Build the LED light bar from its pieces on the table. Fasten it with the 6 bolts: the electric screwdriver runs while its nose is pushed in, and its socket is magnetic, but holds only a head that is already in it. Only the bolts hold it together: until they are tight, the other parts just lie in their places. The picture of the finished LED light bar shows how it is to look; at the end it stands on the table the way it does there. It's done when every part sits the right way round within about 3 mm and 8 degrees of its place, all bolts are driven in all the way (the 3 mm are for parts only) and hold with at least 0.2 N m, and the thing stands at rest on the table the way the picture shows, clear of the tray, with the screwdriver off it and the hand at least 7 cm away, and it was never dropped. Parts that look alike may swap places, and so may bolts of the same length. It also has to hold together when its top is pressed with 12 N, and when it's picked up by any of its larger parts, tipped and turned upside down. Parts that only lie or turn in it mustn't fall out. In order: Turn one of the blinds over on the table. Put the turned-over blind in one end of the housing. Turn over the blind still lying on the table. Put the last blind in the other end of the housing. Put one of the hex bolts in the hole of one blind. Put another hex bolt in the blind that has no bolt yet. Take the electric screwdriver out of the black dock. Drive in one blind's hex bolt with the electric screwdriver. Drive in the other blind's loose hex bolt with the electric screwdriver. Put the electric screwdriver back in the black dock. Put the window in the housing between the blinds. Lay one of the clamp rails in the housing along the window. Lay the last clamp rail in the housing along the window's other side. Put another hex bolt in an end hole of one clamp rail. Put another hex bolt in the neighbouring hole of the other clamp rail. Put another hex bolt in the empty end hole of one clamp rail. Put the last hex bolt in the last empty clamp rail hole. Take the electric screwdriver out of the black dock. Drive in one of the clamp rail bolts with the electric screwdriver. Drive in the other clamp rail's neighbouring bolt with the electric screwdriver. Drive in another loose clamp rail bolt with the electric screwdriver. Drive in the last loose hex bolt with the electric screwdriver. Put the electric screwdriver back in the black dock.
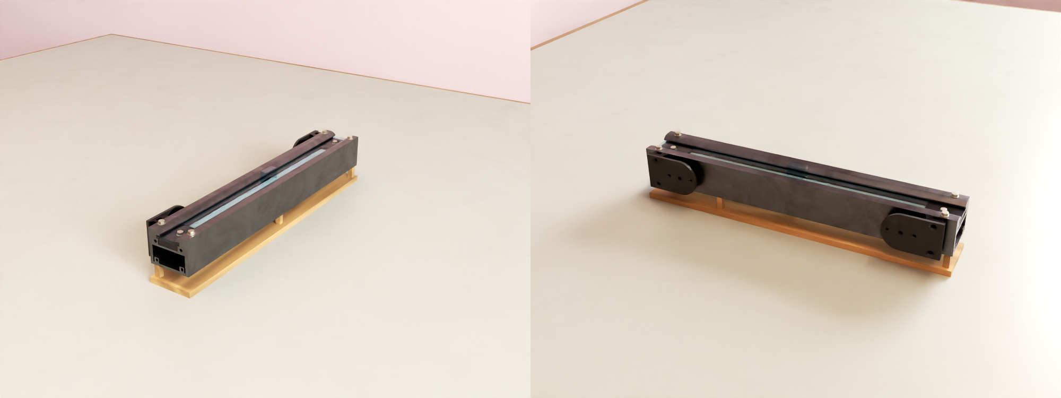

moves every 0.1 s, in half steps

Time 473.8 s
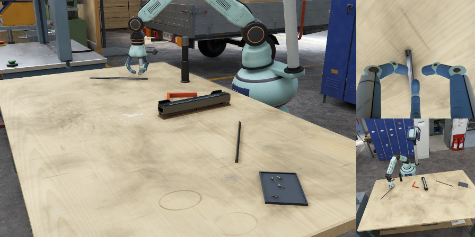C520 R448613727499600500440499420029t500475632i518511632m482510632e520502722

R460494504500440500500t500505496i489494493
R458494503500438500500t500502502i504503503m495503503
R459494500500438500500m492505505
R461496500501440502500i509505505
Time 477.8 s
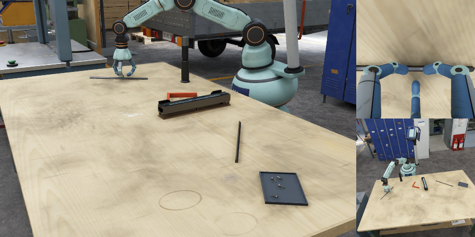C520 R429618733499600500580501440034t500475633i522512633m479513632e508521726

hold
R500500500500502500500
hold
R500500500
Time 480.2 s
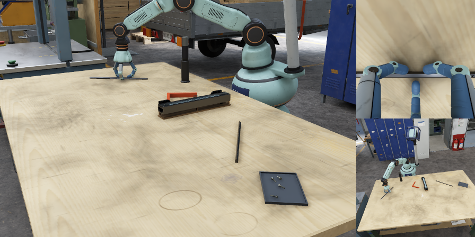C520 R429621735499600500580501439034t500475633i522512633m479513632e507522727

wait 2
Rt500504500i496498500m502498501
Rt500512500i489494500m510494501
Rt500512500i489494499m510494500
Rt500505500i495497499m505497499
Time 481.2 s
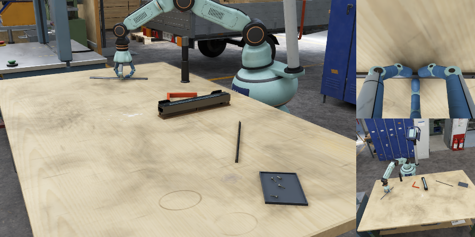C520 R429621735499600500580501439015t500484631i513506631m486508632e507522727

hold
Ri497500499
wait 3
R500500500
R500496500i497501499
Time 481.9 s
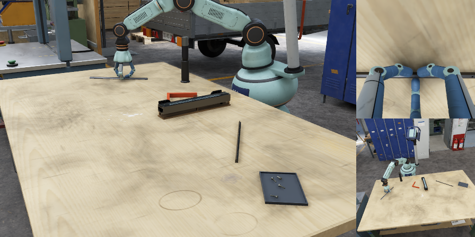C520 R429621735499600500580501439014t500484632i512505631m486508633e507522727

R500492500
R499486498
R500478500
R500476500
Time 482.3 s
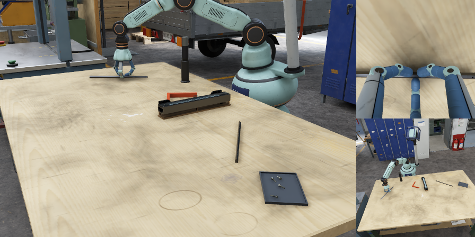C520 R429619734499600500580500439014t500485632i512505631m486508633e508521727

R498478501
R498482501
Ri497502499m505496497
hold
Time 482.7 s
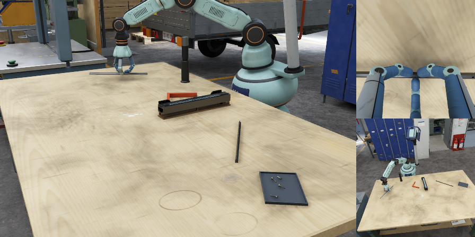C520 R428615735499600500580501439014t500485632i512505631m486508633e509519727

Ri497500499m505497497
hold
hold
hold
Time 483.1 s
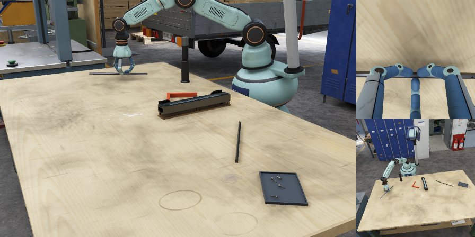C520 R428615735499600500580500439014t500485632i512505632m485508633e509519727

hold
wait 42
R503500497
R510498489500496500500
R518496477500494500500
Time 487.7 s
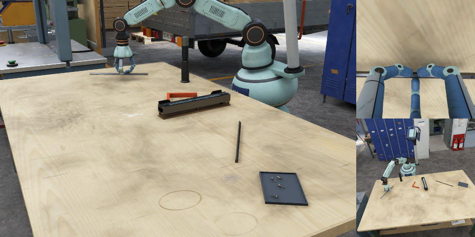C520 R430615733499600500581500441014t500485632i512505632m485508633e509518726

R528492464500492500500
R536490452500488500500
R541488443500488500500
R548488434500488500500
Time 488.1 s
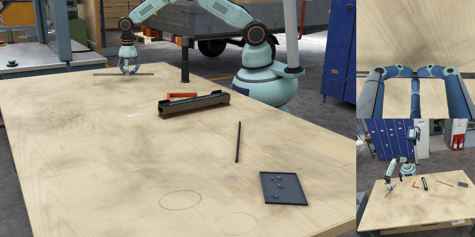C520 R438613722499600500585501448014t500485632i512505632m485508633e514510721

R555486422500488500500
R562486412500488500500
R564486411500488500500
R564486411499488498500
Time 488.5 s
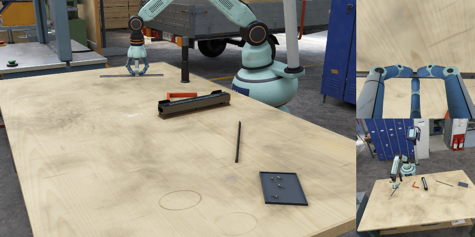C520 R452610703498600500590502456014t500485632i512505632m485508633e523500712

R563484414499488498500
R561486415499488498500
R563488414499490498500
R563486414499490498500
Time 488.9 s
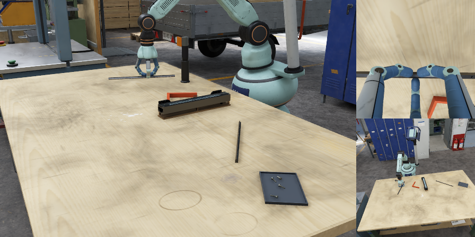C520 R466607684499600500593501463014t500485632i512505632m485508633e532493705

R563484414500488500500
R562484412498488501500
R559484414497488499500
R557486415499488498500
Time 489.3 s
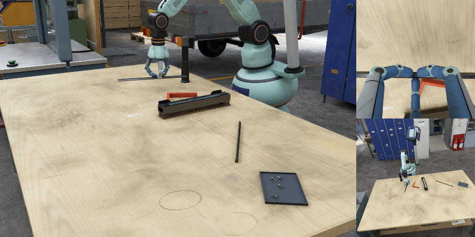C520 R477604668498600500596502471014t500485632i512505632m485508633e540488699

R559490414499488498500
R558492416499488498500
R560490417499488498500
R562492417499488498500
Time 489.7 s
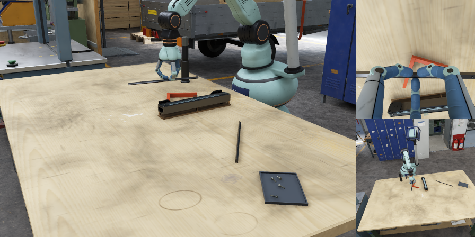C520 R492602647499600500598501481013t500485632i511505632m486508633e545487693

R563496414498488501500
R564500411498488501500
R561498415499488498500
R559498420499490498500
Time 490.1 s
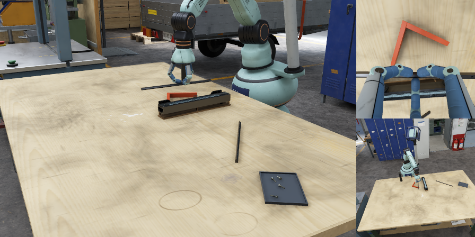C520 R505601630499600500599501489013t500485632i511505632m486508633e549488685

R555502431499490498500
R551504437497488499500
R542504447498488501500
R534506457500488500500
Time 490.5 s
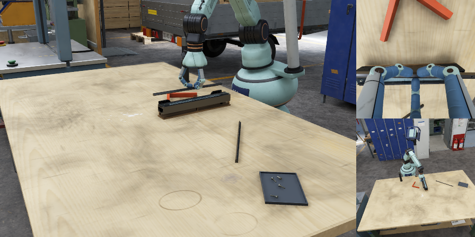C520 R517602615499600499600501499013t500485632i511505632m486508633e553491678

R523506468499492498500
R514506481499494498500
R505502491
R501500497498500501500
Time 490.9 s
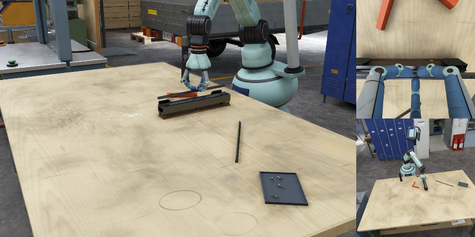C520 R519603612500600499600500502013t500485632i511505632m486508633e553493675

hold
hold
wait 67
R500500500500498500500
R500504500501496497500
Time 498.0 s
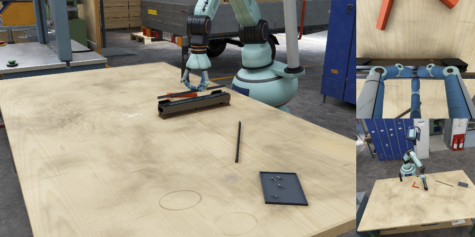C520 R519603612500600499600500502013t500485632i511505632m486508633e553492676

R500508500503494497500
R502508499
R502508499
R502508499499500498500
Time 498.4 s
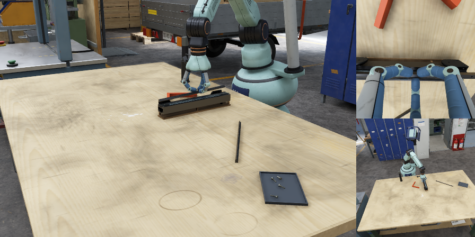C520 R520605612501600500600499505013t500485632i511505632m486508633e553494674

R500510500
R498508501502500499500
R500504500
R499500498500504500500
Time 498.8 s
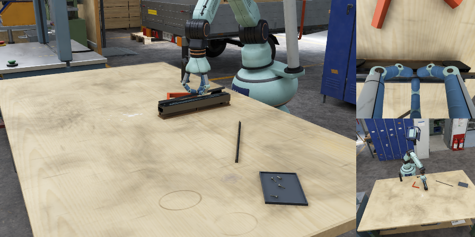C520 R520606611502600501600498505013t500485632i511505632m486508633e552495673

R499500498500506500500
R500500500500506500500
R502500499
R502502499499502503500
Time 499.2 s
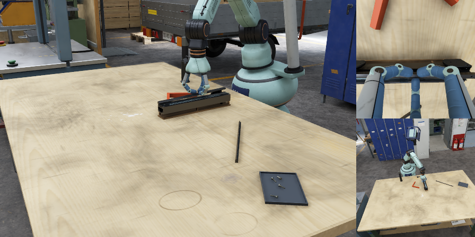C520 R520606611502600501600498501013t500485632i511505632m486508633e552495673

R502504499497502503500
R502504499
R501504502499500503500
R499504503499498503500
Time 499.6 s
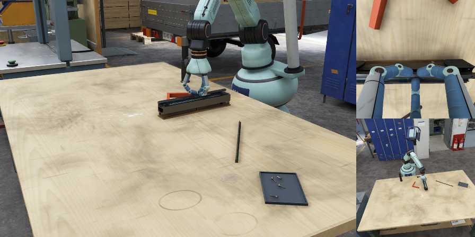C520 R520608611500600500600500500013t500485632i511505632m486508633e552494674

R497500503
R497498503500498500500
R497500503500498500500
R498502501500498500500
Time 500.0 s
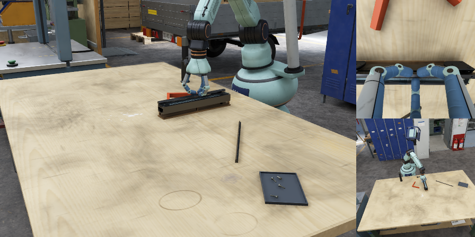C520 R519608612500600499600500502013t500485632i511505632m486508633e552494674

hold
R500502500
R500504500
R500506500
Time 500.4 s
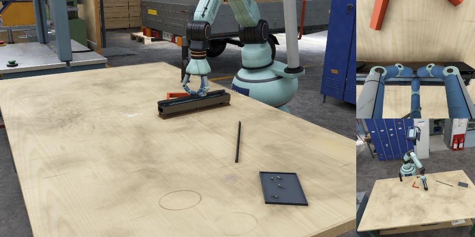C520 R519608612500600499600500502013t500485632i511505632m486508633e552494674

R500506500
R500500500
hold
hold
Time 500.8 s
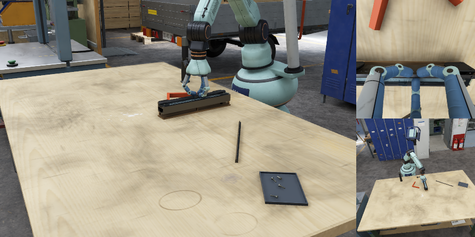C520 R519609612500600499600500502013t500485631i511505632m486509633e552494674

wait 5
R498500501
hold
R498502501
hold
R499502498
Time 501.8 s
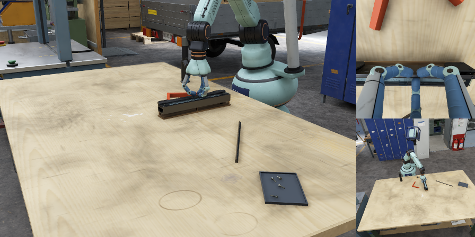C520 R519609612500600499600500502013t500486631i511505631m486509633e552495674

hold
R501502497
R502502499
hold
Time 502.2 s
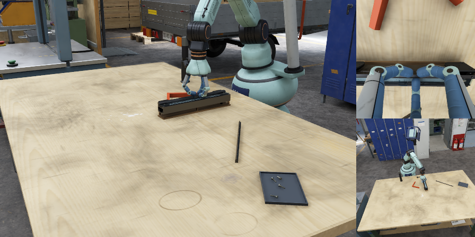C520 R519609612500600499600500502013t500486631i511505631m486509633e552495674

R501502502
hold
R498500501
hold
